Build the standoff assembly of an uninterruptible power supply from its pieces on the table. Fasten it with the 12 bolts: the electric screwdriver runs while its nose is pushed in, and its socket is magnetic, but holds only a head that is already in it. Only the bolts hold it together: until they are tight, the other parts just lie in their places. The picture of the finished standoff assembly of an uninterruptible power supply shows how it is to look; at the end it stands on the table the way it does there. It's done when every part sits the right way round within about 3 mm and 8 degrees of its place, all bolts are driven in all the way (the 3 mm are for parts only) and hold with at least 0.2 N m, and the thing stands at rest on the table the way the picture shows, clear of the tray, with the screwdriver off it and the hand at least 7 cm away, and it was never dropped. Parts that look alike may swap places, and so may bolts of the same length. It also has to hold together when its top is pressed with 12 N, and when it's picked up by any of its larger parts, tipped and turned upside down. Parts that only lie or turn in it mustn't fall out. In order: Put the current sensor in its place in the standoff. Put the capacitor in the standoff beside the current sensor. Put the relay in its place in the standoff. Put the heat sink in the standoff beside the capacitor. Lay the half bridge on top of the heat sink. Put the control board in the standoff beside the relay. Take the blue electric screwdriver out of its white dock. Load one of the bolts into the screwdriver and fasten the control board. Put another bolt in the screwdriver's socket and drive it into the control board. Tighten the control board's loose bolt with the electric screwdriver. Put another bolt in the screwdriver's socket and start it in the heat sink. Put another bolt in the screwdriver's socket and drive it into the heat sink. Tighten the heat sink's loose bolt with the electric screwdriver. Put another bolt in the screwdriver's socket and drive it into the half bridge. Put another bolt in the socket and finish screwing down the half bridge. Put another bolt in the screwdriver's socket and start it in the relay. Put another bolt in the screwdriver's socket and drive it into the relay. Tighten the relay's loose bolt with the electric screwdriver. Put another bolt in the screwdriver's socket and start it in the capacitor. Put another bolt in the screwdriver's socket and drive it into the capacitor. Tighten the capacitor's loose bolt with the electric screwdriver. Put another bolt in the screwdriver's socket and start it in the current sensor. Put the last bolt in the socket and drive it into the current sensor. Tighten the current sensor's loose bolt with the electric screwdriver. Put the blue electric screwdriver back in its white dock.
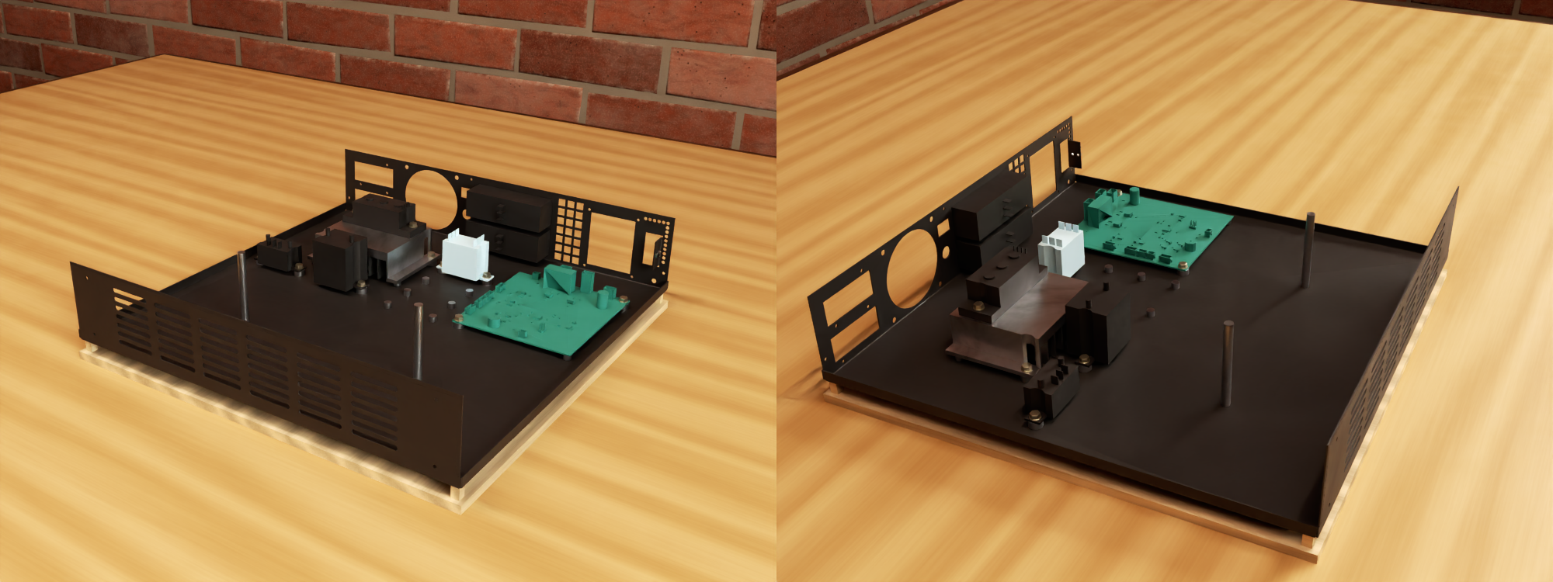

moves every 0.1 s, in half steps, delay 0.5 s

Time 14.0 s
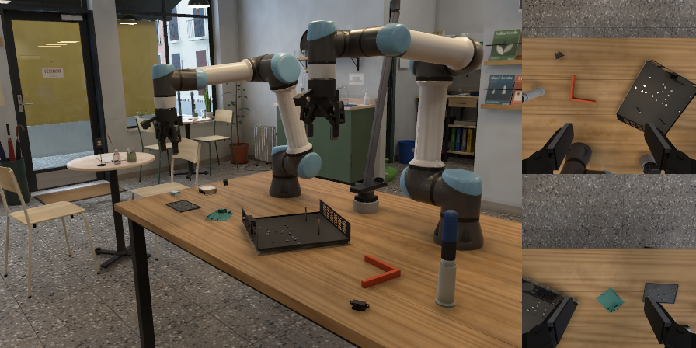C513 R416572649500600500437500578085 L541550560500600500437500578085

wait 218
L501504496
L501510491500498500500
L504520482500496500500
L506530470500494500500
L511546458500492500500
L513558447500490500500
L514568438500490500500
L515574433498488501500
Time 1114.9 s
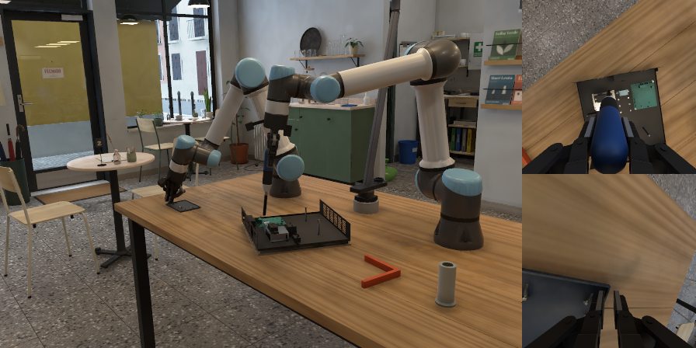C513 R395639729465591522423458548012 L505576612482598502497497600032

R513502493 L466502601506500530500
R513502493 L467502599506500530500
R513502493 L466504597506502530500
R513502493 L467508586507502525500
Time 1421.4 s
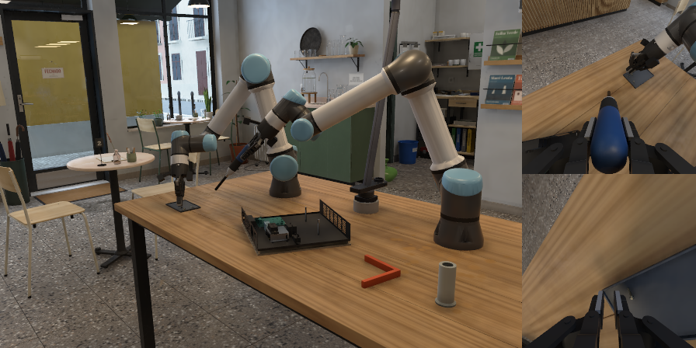C513 R411636705501590457499543590013 L482581671432572511502486599032

L500498500
hold
L500498500501500502500
hold
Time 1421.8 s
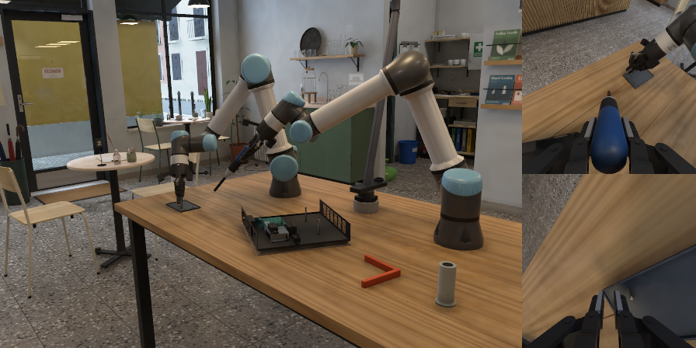C513 R410636705501590457499543590013 L481582671432572511502486599032

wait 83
R500500500500496500500
R503504501500488500500
R503506501500482500500
R501506502500478500500
R503508501500482500500
R502510499500490500500
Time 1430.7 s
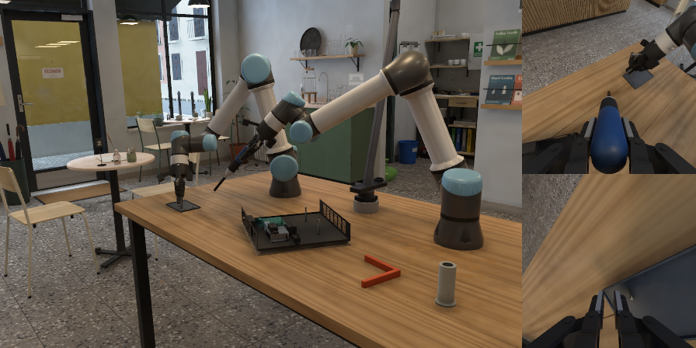C513 R411636705501590457499543590013 L481582671432572512502486599032

R500508500
R500506500
R499502503
R498500507
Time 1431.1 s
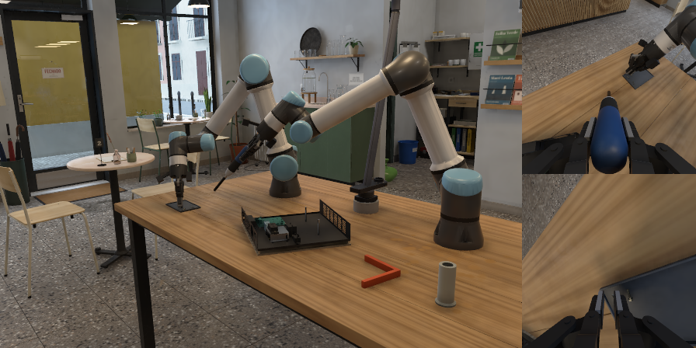C513 R411637705506590458488543590013 L481582671432572512502486599032

R498500511
R498500511
R498500511
R498502513
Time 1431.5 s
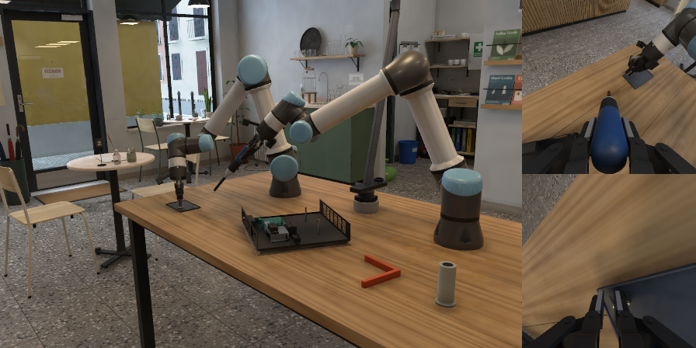C513 R411638705508590458484543589013 L481582671432572512502486599032

R498502513
R498502513
R500502511
hold
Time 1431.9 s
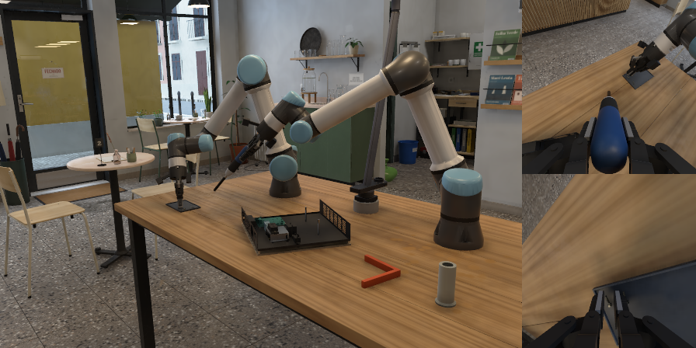C513 R411638707507590458484543589013 L481582671432572512502486599032

R500500500
R499496498
R499490498503498501500
R499488498506494504500
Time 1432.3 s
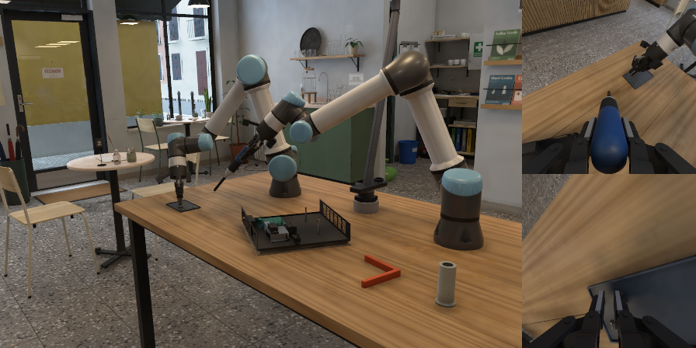C513 R410638710507590458484543589012 L481582671432572512502486599032

R496490501513486508500
R496498506525474512500
R494502506533464516500
R492504507538460516500
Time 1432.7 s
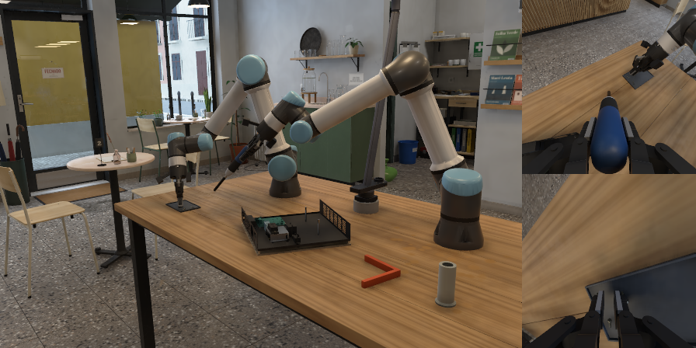C513 R410638711508590458484543589013 L481582671432572512502486599032

R490504508537462515500
R494504506531468510500
R497504503521478505500
R498502501511490502500
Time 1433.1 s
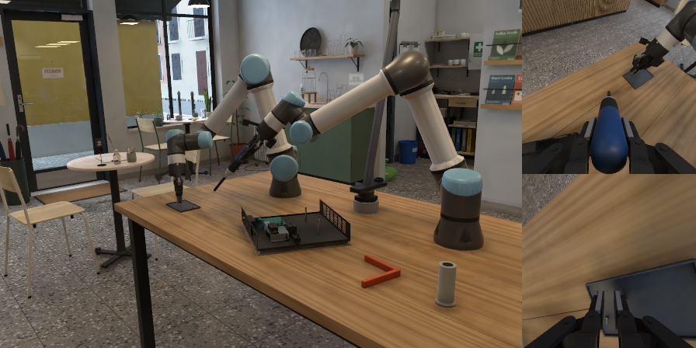C513 R409636711506595469471532590013 L481582671432572512502486599032

hold
hold
hold
hold
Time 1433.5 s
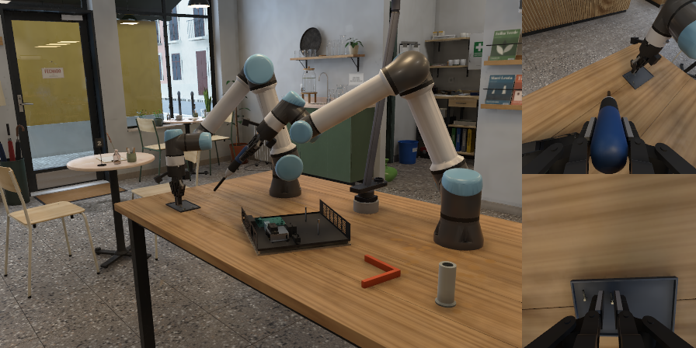C513 R408637713501600495445505583013 L481582671432572512502486599032

hold
hold
hold
hold
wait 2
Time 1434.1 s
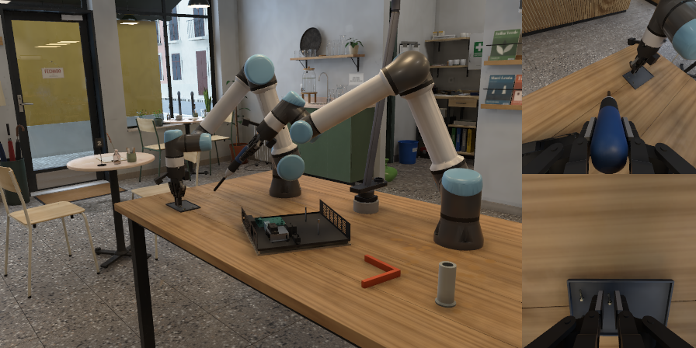C513 R408637713500600500441501581013 L481582671432572512502486599032

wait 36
R500500500500498500496
R501502502500488500500
R503506501500480500500
R503508501500484500500
R500508500
R500508500
R500508500
R500506500
R500506500
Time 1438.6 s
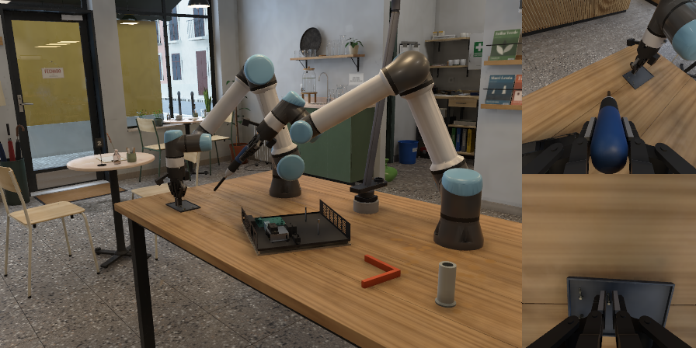C513 R408638713500600500435501576008 L481582671432572512502486599032

hold
R500502500500500500495
hold
hold
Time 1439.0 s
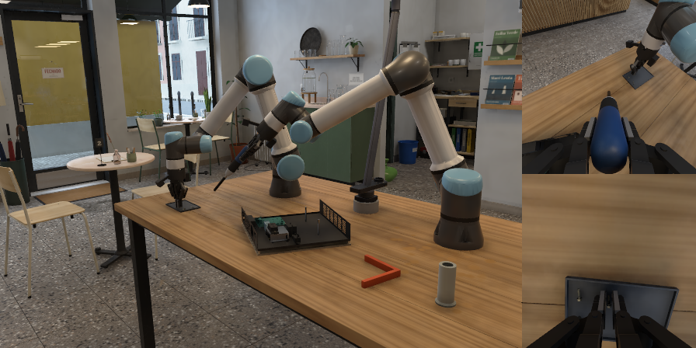C513 R408640713500600500433500574008 L481582671432572512502486599032

hold
hold
hold
hold
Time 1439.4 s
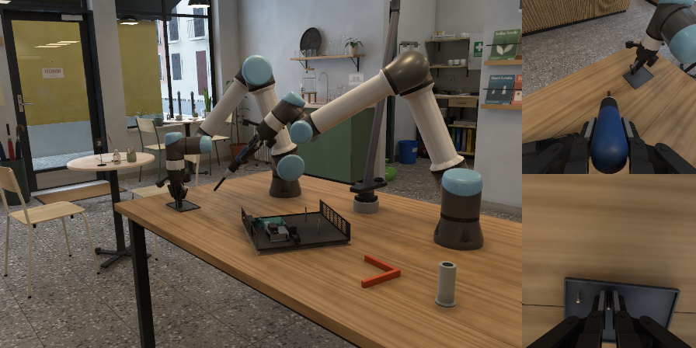C513 R408640713500600500433500574007 L481582671432572512502486599032

R500498500
R502494499
R505484496499502498500
R511474490500508494500
R523468475500518487500
R535464462497526480500
R552464450498536469500
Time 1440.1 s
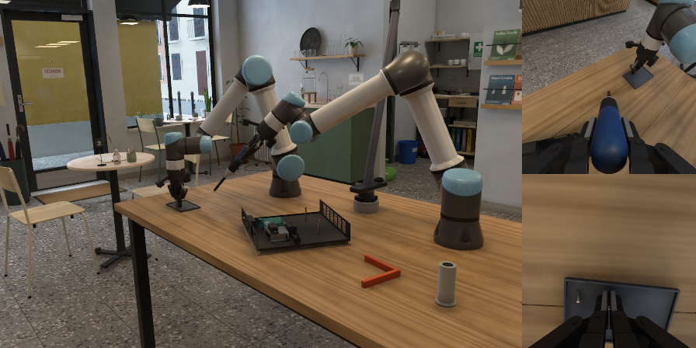C513 R408640713500600500433500574002 L481582671432572512502486599032

R565464437501546461500
R573466430506552456500
R575468431507552453500
R573468430511550454500
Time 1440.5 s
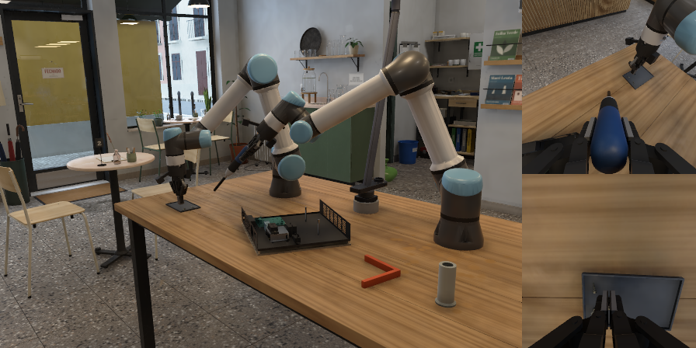C513 R412634709507600499440505580002 L481582671432572512502486599032

R572468428515548452500
R563472438514540457500
R549478451511530466500
R534484465508522476500
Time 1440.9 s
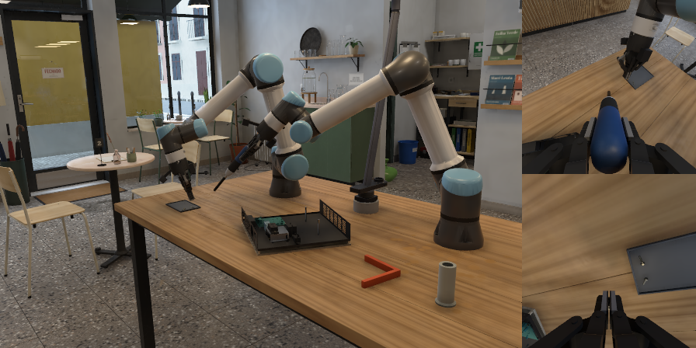C513 R426627696532594494475514596002 L481582671432572512502486599032

R521492480505514483500
R510496492503506490500
hold
R500500500
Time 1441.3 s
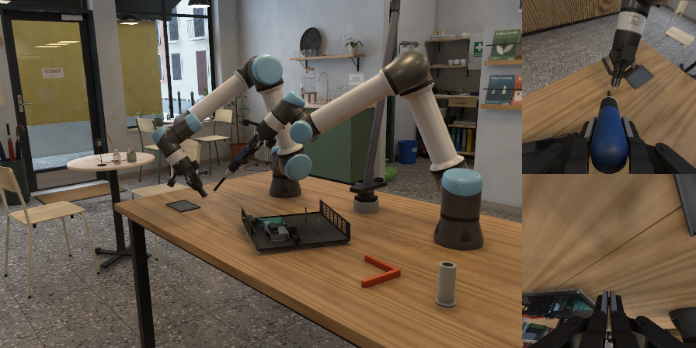C513 R441620682557581489510506599002 L481582671432572512502486599032

R500498500
R500500500
R500500500
hold
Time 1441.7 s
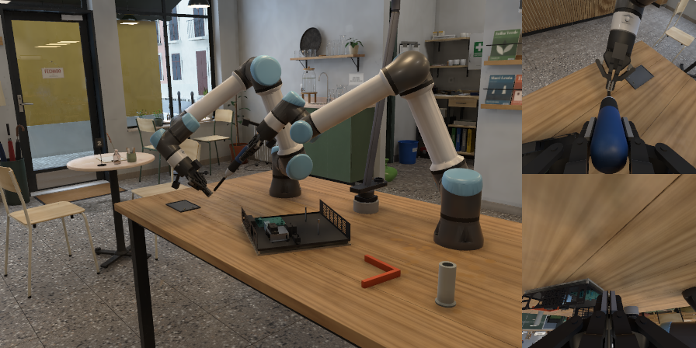C513 R445618678564576488519500598002 L481582671432572512502486599032

hold
hold
hold
hold
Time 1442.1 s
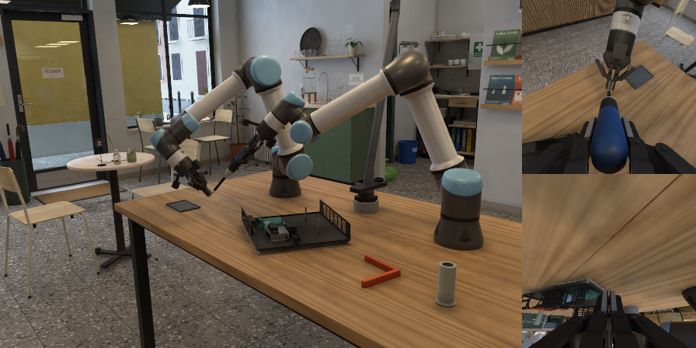C513 R445618678564576488519500598002 L481582671432572512502486599032

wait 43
L498500501
L494504502
L492506503
L492506503
L494506502
L497502499
R500498500 L499500498
L500500500
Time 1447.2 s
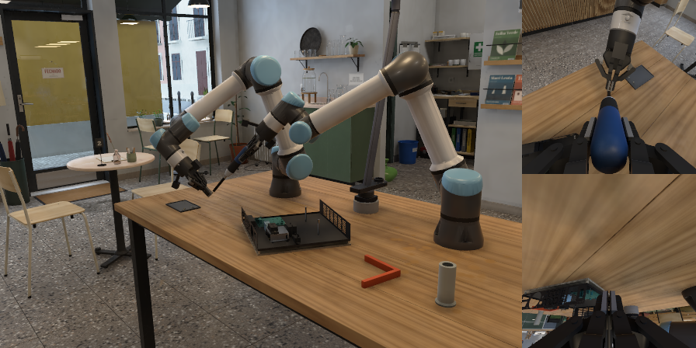C513 R445618678564576488519500598002 L480583671432572512502486599032

hold
R500500500 L501500502
L499500503
L498498501
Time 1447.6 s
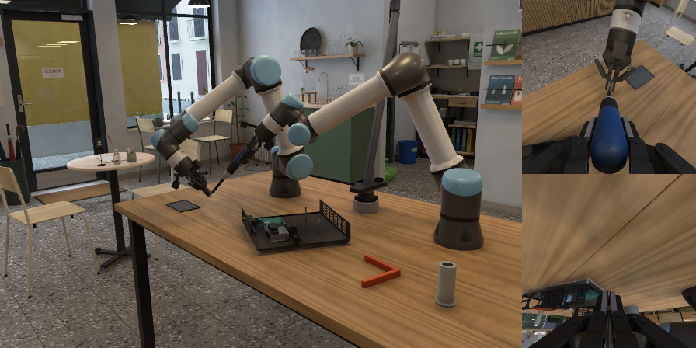C513 R445618678564576488519500598002 L479584671432572512502486599032

hold
L499500498
hold
hold
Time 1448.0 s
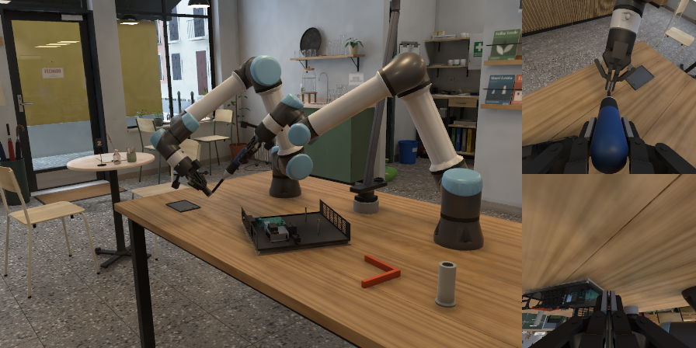C513 R445618678564576488519500598002 L479584672431572512502486599032

L498500501
hold
hold
hold
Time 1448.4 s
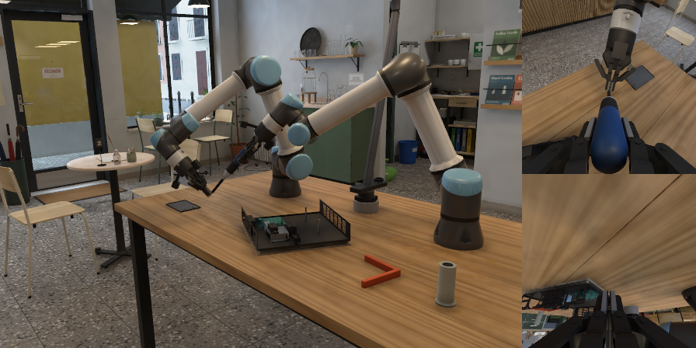C513 R445618678564576488519500598002 L479584672431572512502486599032

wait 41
L498502501
L496504501
L494506502
L494506502
L494506500
hold
L496506501
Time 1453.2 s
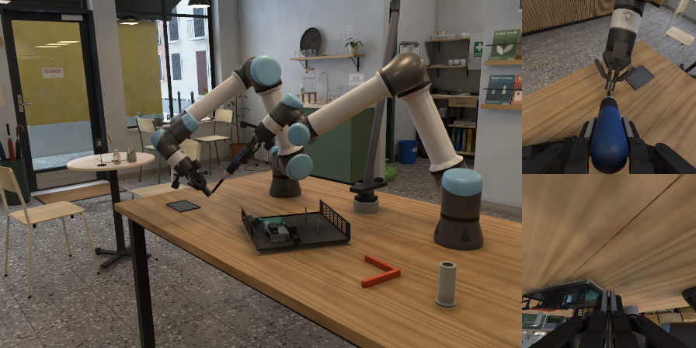C513 R445618678564576488519500598002 L479584672431572512502486599032

L496504501
hold
L497500499
L500500500
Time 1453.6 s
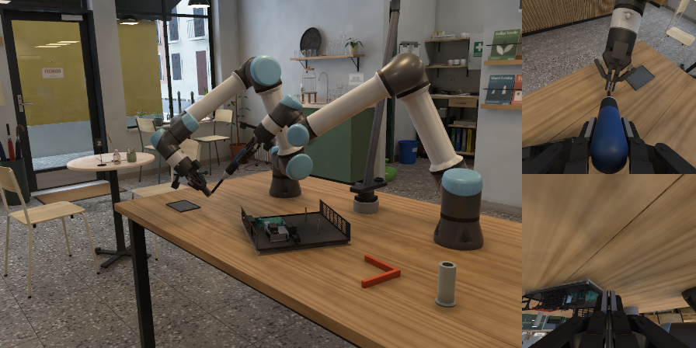C513 R445619678564576488519500598002 L478585672431572511502486599032

L500500500
hold
hold
hold
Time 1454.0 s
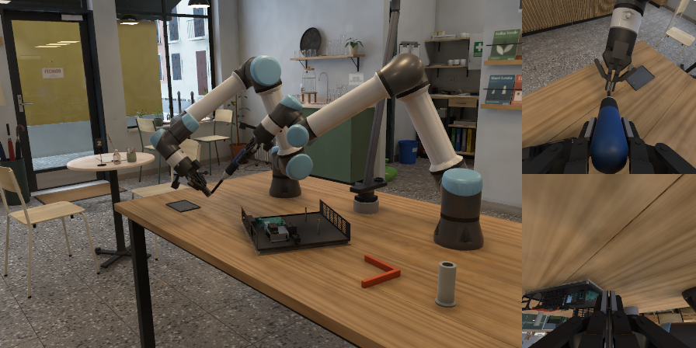C513 R445619678564576488519500598002 L478585672431572512502486599032

hold
hold
hold
hold
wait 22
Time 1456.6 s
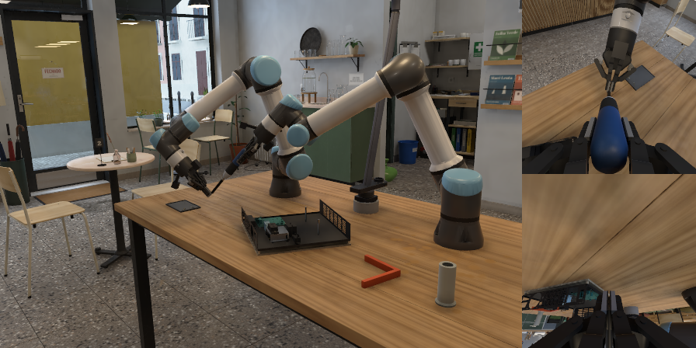C513 R445619678564576488519500598001 L478585672431572512502486599032

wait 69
L500500500
R502500499499500498514 L500498500
R502500499499500498506 L500498500
hold
L500496500499500503500
R498498501
R496496501 L504494499
R492494503499500503500 L508490497
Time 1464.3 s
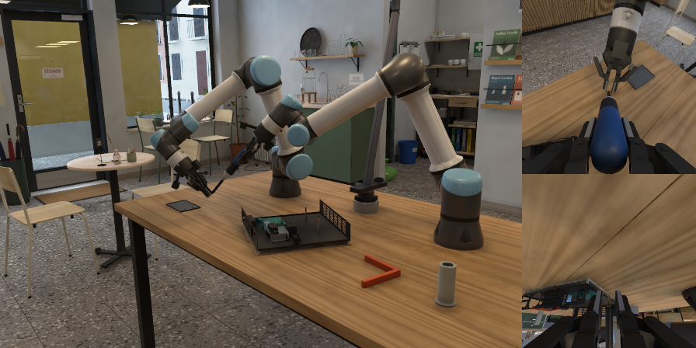C513 R445619678564575487519500598020 L478585672432572512502486599032

R485494505498500505500 L514484493499500498500
R475496513493498511500 L522482484501500496500
R460500525486496520500 L532476470499500492500
R449510535481494530500 L542474456497500486500
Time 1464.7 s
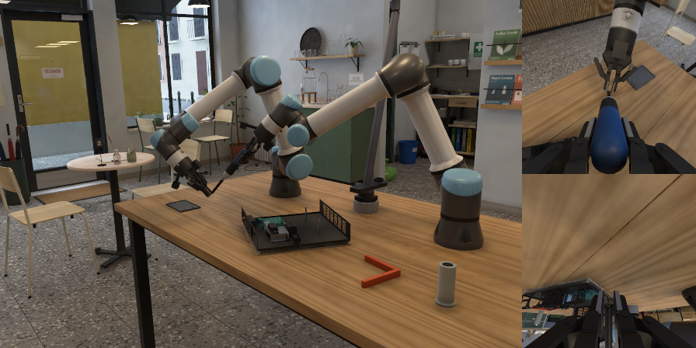C513 R445618678565575487519500598012 L479585672431572511502486599032

R439524545476492540500 L549474440496500478500
R434534553470490549500 L556480430495500474500
R435540557470490553500 L558484423494500472500
R439540551474490552504 L559492420494500470500
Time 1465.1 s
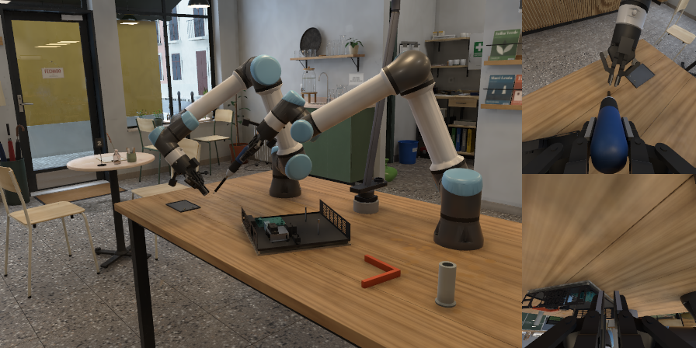C513 R440617680560579485518506598012 L483582669433574511502486599032

R448540544481490547500 L562496417493500468500
R459538534485492537496 L564498418493498468500
R474534522490496525500 L564498416493498468500
R487526511495500515500 L561500419494500470500
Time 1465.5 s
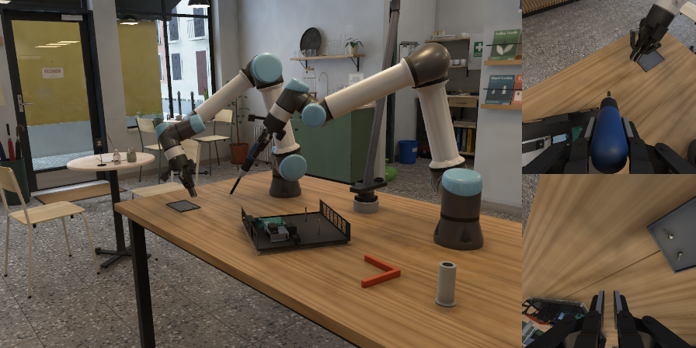C513 R426623690535589471506529596012 L494577655446584509500489599032

R493518505498500507500 L556504425492500471500
R498512501 L552508431493500473500
R500506500 L540516444495500479500
L528522458497500486500
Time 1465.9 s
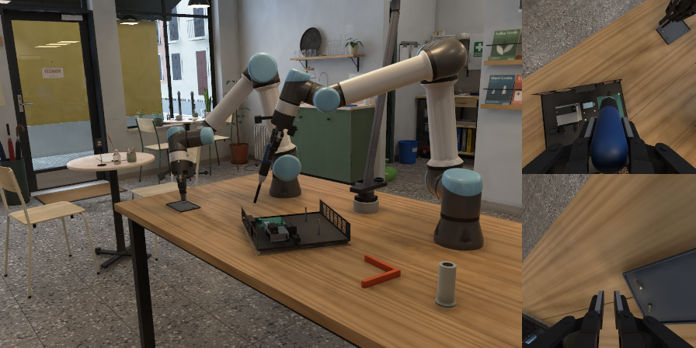C513 R416631699511591459488542590013 L508576637467594505498494600032

L517532475499500490500
L509536488
L502532495
L501526497
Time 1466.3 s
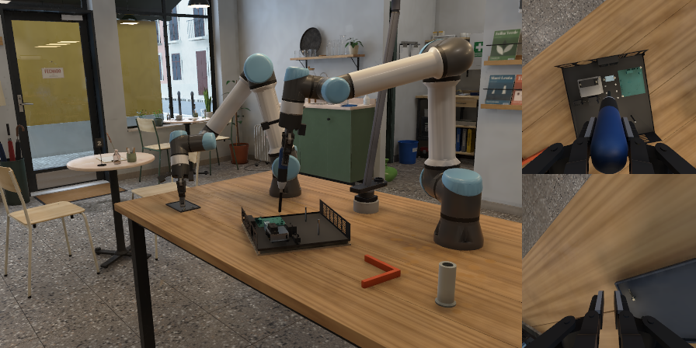C513 R414635700507590458486543589013 L519578622486599501497499600032

L500518500
L500508500
hold
hold
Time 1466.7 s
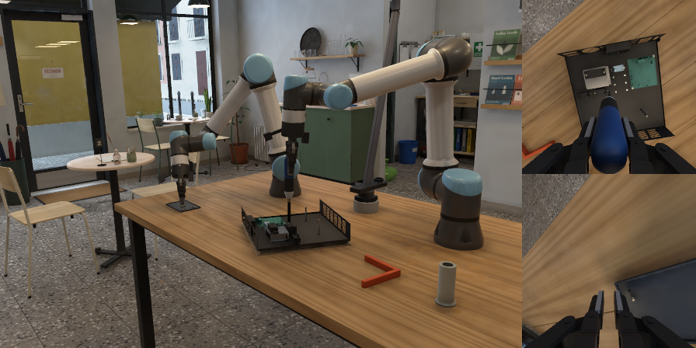C513 R414635700507590458486543589013 L523585617492600500497499600032

hold
hold
hold
hold
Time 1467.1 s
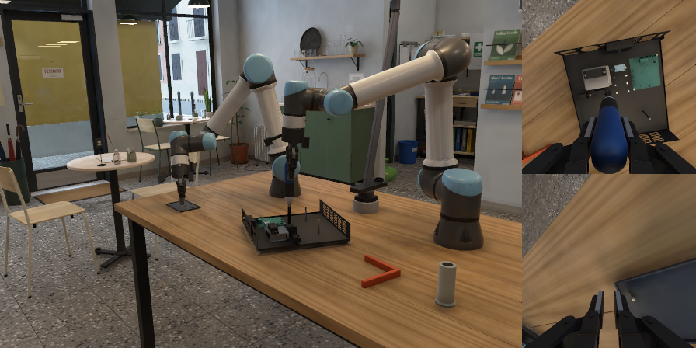C513 R414635700507590458486543589013 L522589617492600500497500600032

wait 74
L501500496
L502502493
L504504492
L502502495
L499502498
L500502500
L500502500
L500502500
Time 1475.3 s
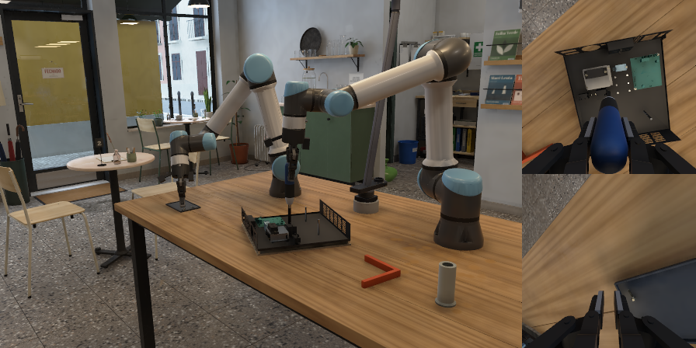C513 R414635700507590458486543589013 L523590616492600500497499600032

L500504500
L500504500
L500502500
L500502500
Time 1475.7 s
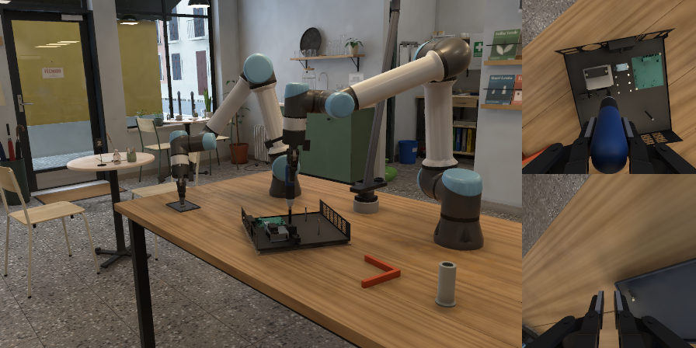C513 R414635700507590458486543589013 L523591615492600500497500600032

L500502500
L500502500
L500502500
L500498500
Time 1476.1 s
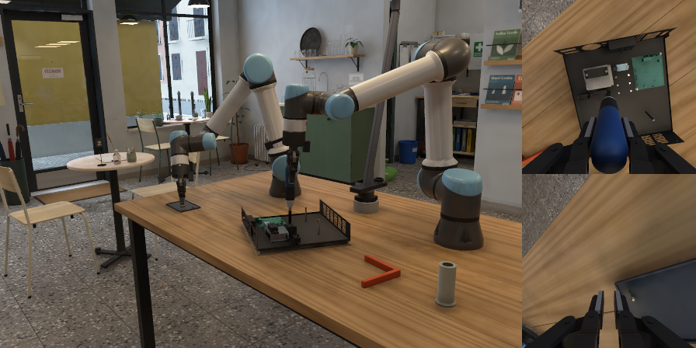C513 R414635700507590458486543589013 L523592615492600500497500600032

hold
hold
hold
hold
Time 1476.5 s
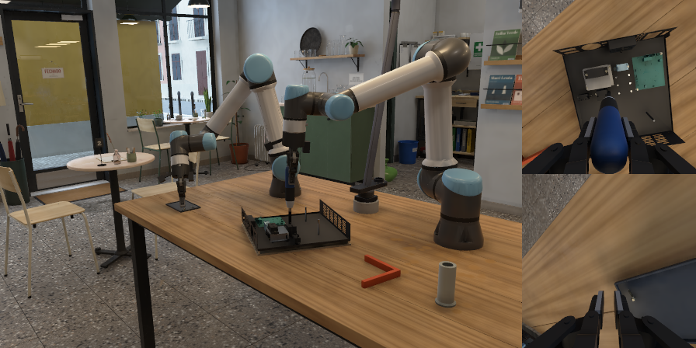C513 R414635700507590458486543589013 L523592615492600500497500600032

hold
hold
hold
hold
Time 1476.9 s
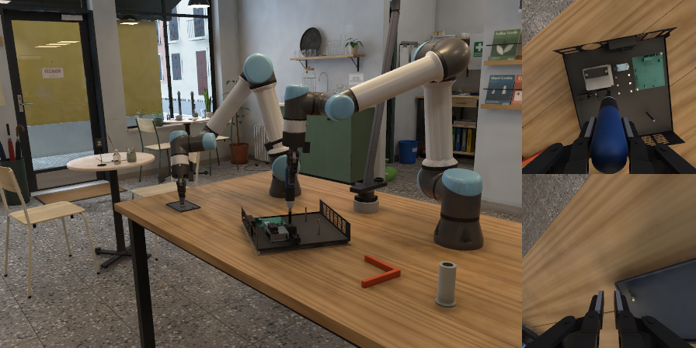C513 R414635700507590458486543589013 L523592615492600500497500600032

hold
hold
hold
hold
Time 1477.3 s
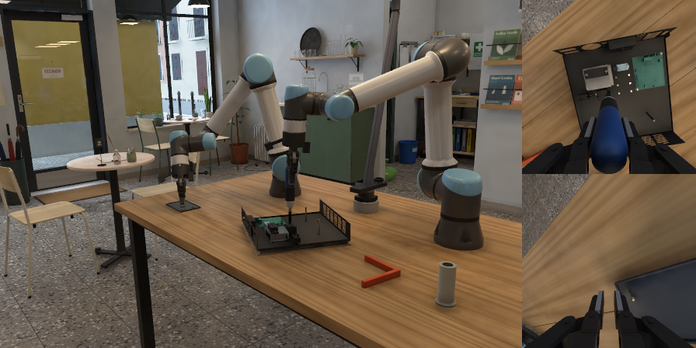C513 R414635700507590458486543589013 L523592615492600500497500600032

hold
hold
hold
hold
